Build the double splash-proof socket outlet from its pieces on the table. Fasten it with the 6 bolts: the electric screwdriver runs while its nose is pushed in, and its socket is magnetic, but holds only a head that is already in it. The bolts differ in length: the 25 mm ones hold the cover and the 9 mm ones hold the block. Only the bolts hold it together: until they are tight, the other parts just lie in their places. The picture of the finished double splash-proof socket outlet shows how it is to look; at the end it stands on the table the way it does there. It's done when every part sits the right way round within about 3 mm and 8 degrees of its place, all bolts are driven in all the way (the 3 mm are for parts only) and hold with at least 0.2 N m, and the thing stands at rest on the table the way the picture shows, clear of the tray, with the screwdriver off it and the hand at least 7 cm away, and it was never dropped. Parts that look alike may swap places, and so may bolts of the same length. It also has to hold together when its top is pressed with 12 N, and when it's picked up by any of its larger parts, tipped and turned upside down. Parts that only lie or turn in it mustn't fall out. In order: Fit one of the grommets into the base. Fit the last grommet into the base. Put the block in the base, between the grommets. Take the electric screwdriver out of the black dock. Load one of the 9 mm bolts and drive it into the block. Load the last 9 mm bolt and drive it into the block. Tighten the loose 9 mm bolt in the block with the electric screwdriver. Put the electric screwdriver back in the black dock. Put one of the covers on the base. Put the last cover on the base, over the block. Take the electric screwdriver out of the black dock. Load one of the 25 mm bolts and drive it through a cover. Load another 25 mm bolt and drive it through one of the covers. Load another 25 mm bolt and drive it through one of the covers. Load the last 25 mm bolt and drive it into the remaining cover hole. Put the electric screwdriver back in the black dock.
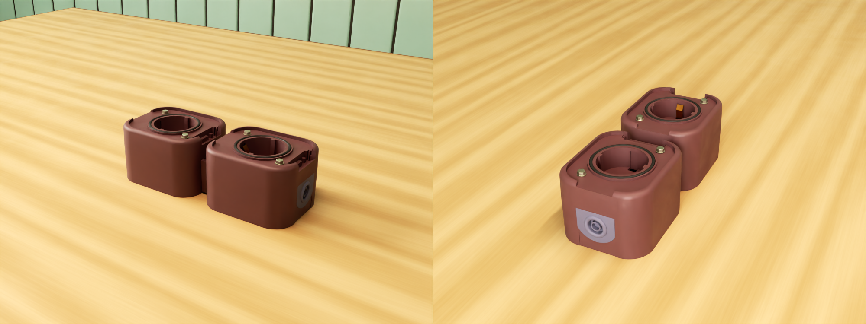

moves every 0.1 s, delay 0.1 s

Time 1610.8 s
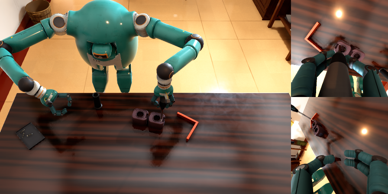C550 R400754446570571492439554442020t500481630i512518631m488518631e311709508 L521739442501600501401502484024t500521645i512481646m488479646e560693503

hold
hold
hold
hold
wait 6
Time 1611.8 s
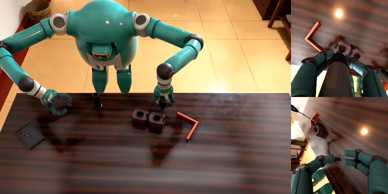C550 R400754446570571492439554442020t500481630i512518631m488518631e311709508 L521739442501600501401502484024t500521645i512481646m488479646e560693503

hold
hold
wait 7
Li500511497
hold
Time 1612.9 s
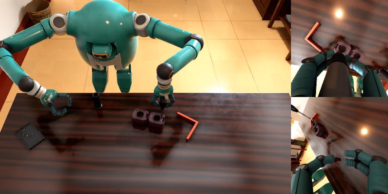C550 R400754446570571492439554442020t500481630i512518631m488518631e311709508 L521739442501600501401502484024t500521645i512481646m488479646e560693503

hold
Li500511496
hold
hold
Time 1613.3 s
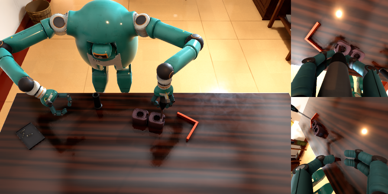C550 R400754446570571492439554442020t500481630i512518631m488518631e311709508 L521739442501600501401502484024t500521645i512481646m488479646e560693503

hold
hold
hold
hold
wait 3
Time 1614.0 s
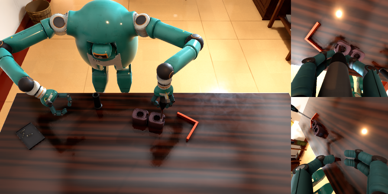C550 R400754446570571492439554442020t500481630i512518631m488518631e311709508 L521739442501600501401502484024t500521645i512481646m488479646e560693503

hold
hold
hold
hold
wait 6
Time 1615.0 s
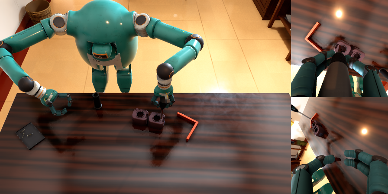C550 R400754446570571492439554442020t500481630i512518631m488518631e311709508 L521739442501600501401502484024t500521645i512481646m488479646e560693503

hold
hold
hold
hold
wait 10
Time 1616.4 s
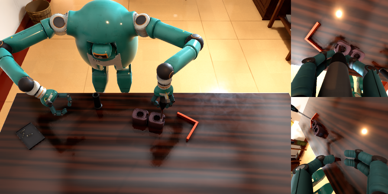C550 R400754446570571492439554442020t500481630i512518631m488518631e311709508 L521739442501600501401502484024t500521645i512481646m488479646e560693503

hold
hold
hold
hold
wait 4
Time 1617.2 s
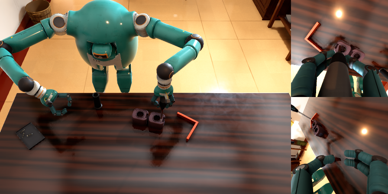C550 R400754446570571492439554442020t500481630i512518631m488518631e311709508 L521739442501600501401502484024t500521645i512481646m488479646e560693503

hold
hold
hold
hold
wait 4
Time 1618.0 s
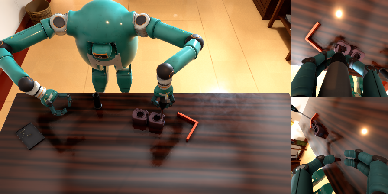C550 R400754446570571492439554442020t500481630i512518631m488518631e311709508 L521739442501600501401502484024t500521645i512481646m488479646e560693503

hold
hold
hold
hold
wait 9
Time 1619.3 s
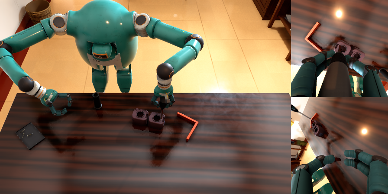C550 R400754446570571492439554442020t500481630i512518631m488518631e311709508 L521739442501600501401502484024t500521645i512481646m488479646e560693503

hold
hold
hold
hold
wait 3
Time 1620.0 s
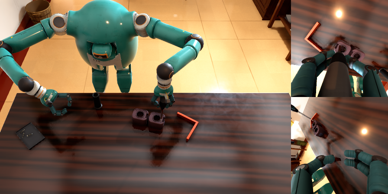C550 R400754446570571492439554442020t500481630i512518631m488518631e311709508 L521739442501600501401502484024t500521645i512481646m488479646e560693503

hold
hold
hold
hold
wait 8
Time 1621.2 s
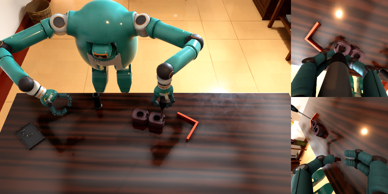C550 R400754446570571492439554442020t500481630i512518631m488518631e311709508 L521739442501600501401502484024t500521645i512481646m488479646e560693503

hold
hold
hold
hold
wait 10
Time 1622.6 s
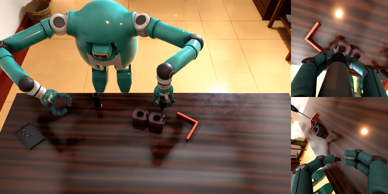C550 R400754446570571492439554442020t500481630i512518631m488518631e311709508 L521739442501600501401502484024t500521645i512481646m488479646e560693503

hold
hold
hold
hold
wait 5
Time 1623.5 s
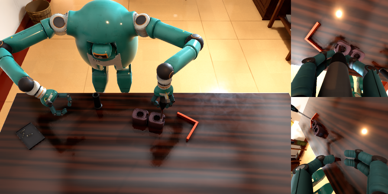C550 R400754446570571492439554442020t500481630i512518631m488518631e311709508 L521739442501600501401502484024t500521645i512481646m488479646e560693503

hold
hold
hold
hold
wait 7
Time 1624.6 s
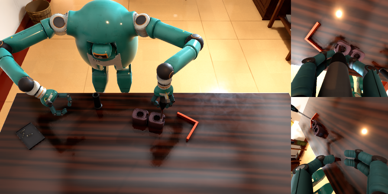C550 R400754446570571492439554442020t500481630i512518631m488518631e311709508 L521739442501600501401502484024t500521645i512481646m488479646e560693503

hold
hold
hold
hold
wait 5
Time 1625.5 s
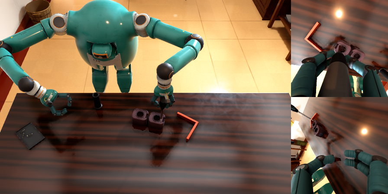C550 R400754446570571492439554442020t500481630i512518631m488518631e311709508 L521739442501600501401502484024t500521645i512481646m488479646e560693503

hold
hold
hold
hold
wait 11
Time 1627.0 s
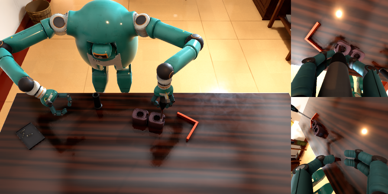C550 R400754446570571492439554442020t500481630i512518631m488518631e311709508 L521739442501600501401502484024t500521645i512481646m488479646e560693503

hold
hold
hold
hold
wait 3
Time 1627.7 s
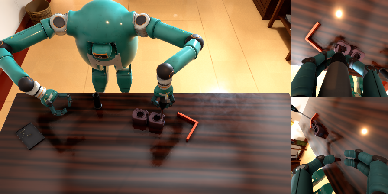C550 R400754446570571492439554442020t500481630i512518631m488518631e311709508 L521739442501600501401502484024t500521645i512481646m488479646e560693503

hold
hold
hold
hold
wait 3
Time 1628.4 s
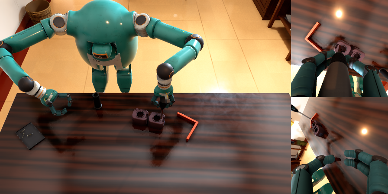C550 R400754446570571492439554442020t500481630i512518631m488518631e311709508 L521739442501600501401502484024t500521645i512481646m488479646e560693503

hold
hold
hold
hold
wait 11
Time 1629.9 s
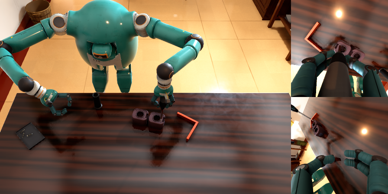C550 R400754446570571492439554442020t500481630i512518631m488518631e311709508 L521739442501600501401502484024t500521645i512481646m488479646e560693503

hold
hold
hold
hold
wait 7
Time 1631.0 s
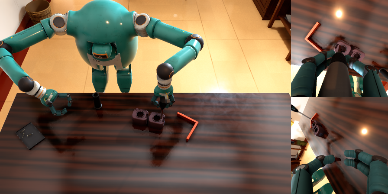C550 R400754446570571492439554442020t500481630i512518631m488518631e311709508 L521739442501600501401502484024t500521645i512481646m488479646e560693503

hold
hold
hold
hold
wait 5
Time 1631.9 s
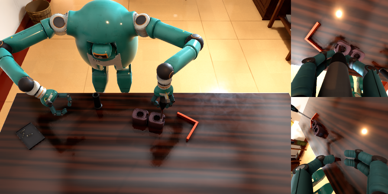C550 R400754446570571492439554442020t500481630i512518631m488518631e311709508 L521739442501600501401502484024t500521645i512481646m488479646e560693503

hold
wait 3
L500500499
L500501499
L500502499
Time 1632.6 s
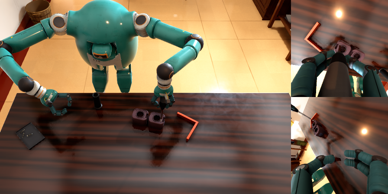C550 R400754446570571492439554442020t500481630i512518631m488518631e311709508 L521740441501600501401502484024t500521645i512481646m488479646e560693503

L501503500
L500503500
L500503500
L500503500
